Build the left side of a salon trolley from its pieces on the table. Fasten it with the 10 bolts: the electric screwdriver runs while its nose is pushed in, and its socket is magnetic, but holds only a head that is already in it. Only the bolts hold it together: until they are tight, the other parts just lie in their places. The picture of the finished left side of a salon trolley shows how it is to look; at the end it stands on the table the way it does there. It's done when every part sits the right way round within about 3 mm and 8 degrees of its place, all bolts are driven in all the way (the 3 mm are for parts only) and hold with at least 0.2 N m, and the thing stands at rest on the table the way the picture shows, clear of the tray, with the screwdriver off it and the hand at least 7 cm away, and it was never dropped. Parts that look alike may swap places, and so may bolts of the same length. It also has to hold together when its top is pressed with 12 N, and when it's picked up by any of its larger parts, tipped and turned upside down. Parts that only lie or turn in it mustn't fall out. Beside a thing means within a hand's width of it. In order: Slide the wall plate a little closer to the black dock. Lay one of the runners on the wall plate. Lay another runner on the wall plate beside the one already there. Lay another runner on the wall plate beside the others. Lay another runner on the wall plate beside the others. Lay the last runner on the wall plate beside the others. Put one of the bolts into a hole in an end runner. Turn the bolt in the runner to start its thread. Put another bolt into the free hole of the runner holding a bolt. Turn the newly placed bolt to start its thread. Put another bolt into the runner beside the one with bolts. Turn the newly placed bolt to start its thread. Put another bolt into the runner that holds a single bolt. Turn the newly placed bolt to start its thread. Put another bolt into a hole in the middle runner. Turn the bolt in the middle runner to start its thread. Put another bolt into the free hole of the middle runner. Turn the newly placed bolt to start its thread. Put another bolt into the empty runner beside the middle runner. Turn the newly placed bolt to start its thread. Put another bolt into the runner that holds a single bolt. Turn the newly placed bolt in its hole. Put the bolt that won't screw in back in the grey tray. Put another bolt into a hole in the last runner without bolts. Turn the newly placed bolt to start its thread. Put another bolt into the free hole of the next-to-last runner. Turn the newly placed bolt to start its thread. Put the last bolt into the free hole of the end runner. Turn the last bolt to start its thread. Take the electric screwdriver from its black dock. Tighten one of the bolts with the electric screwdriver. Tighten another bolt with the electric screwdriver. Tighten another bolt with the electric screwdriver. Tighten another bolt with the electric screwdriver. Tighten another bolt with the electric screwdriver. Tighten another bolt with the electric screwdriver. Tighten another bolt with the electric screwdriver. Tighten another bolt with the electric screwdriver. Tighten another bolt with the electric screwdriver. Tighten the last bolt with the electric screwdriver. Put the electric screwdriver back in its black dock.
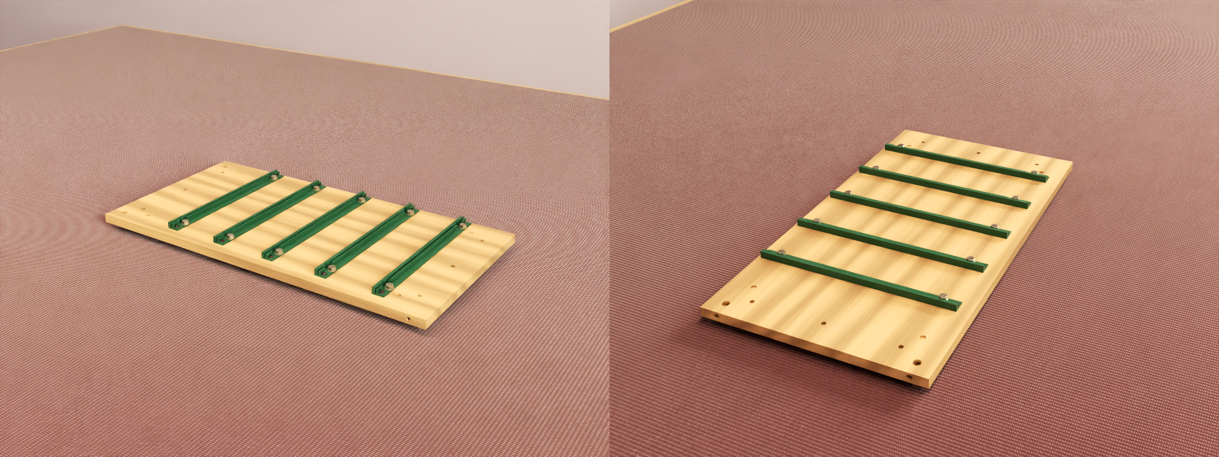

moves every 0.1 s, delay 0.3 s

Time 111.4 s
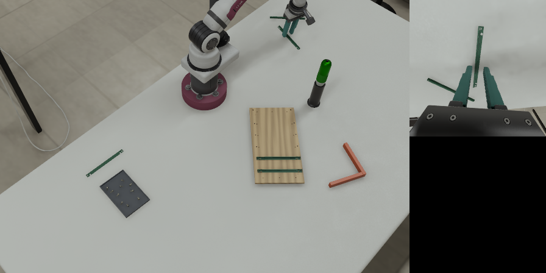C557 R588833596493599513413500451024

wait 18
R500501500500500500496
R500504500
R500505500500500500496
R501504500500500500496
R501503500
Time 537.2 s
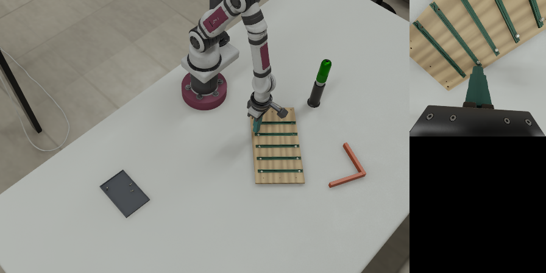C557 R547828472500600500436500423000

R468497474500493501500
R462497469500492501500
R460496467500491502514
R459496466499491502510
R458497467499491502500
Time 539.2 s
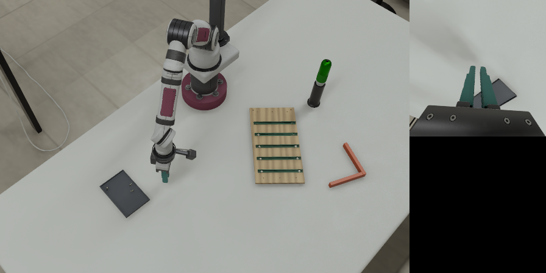C557 R469827423496600500488500401010

R465504492499494502500
R476503495499496502500
R486502497499497502500
R494501498
hold
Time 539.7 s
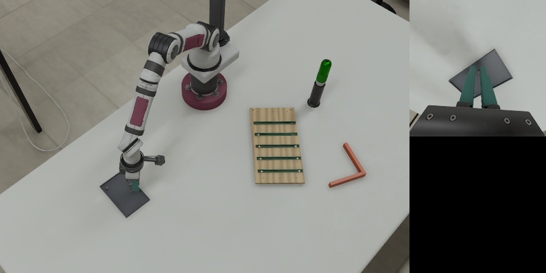C557 R445830417494600500503500400010

hold
R500500500
hold
hold
hold
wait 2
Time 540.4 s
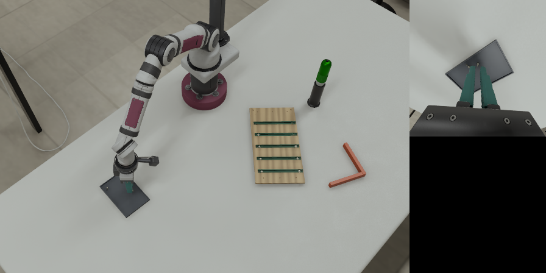C557 R443831416492600499504499400010

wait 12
R503504500500500497500
R507508501501499493500
R507509501501499494500
R503508500
R501505500
R500503500
hold
hold
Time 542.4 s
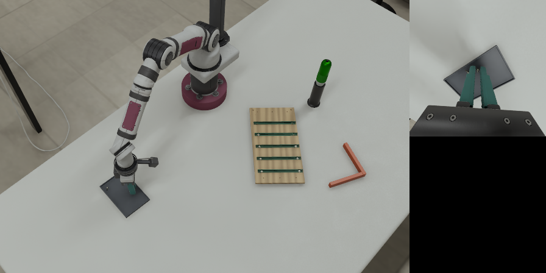C557 R445834416499600500505500400010

R500500500500500500497
hold
hold
hold
hold
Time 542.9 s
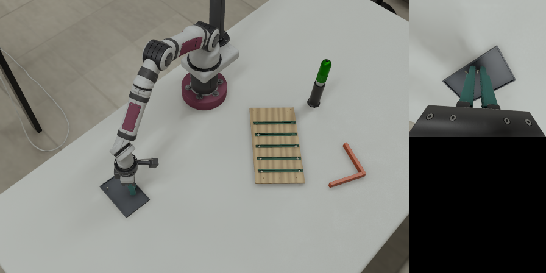C557 R445835416499600500505500400007

R500499500500500500497
R500498500
R498498498
R495498495
R496500495
R498502497500500500504
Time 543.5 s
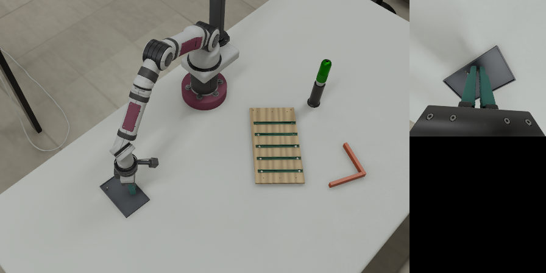C557 R445834416499600500505500400006

hold
R500501500
hold
hold
R500498500
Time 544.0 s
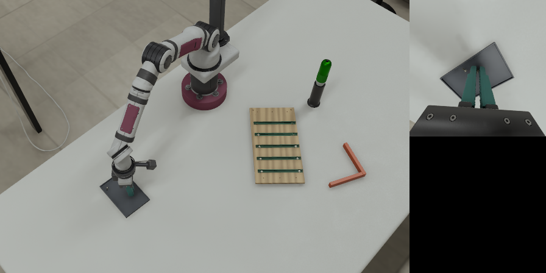C557 R443834415499600500505500400009

R500495500
R499494500499500501500
R497495500499500503500
R495495500500500504500
R494495499500500505500
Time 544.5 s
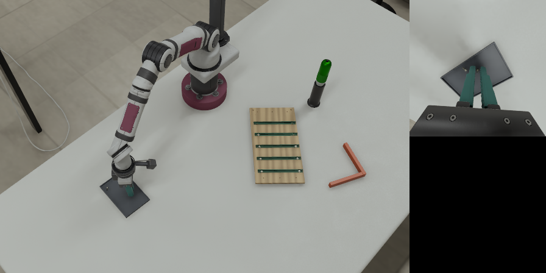C557 R443833415499600499505499400010

R496496499
hold
hold
hold
hold
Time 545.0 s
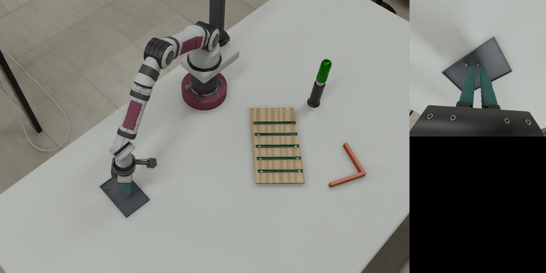C557 R441831415493600499505499400010

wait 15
R501501501
R504503501
R507504501500499501500
R509505501
R508505501500499500500
R504505500
R501505500
R500504500
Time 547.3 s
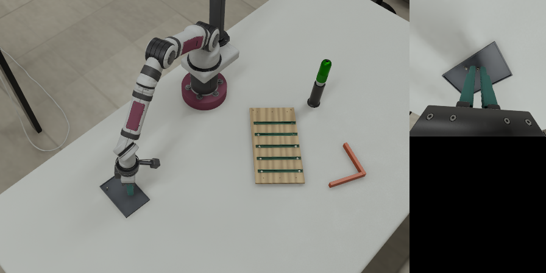C557 R444833415492600499506499400010

R500503500
hold
hold
R500500500500500500490
hold
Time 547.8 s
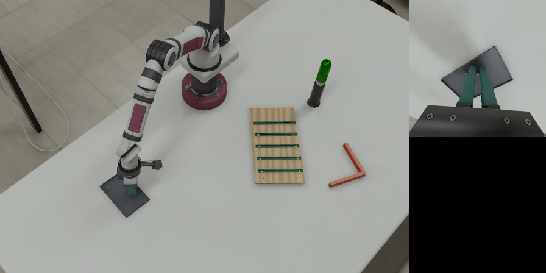C557 R445835415492600499507499400010

hold
hold
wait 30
R500498500
R500495500
R503489501500498501500
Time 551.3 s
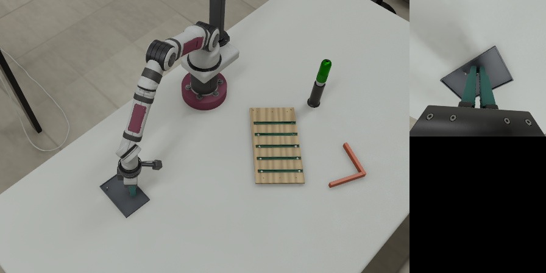C557 R445835415492600499507499400006

R507484502500495502500
R513481505502490502500
R519481507504486503500
R526486509507481503500
R531492511510477503500
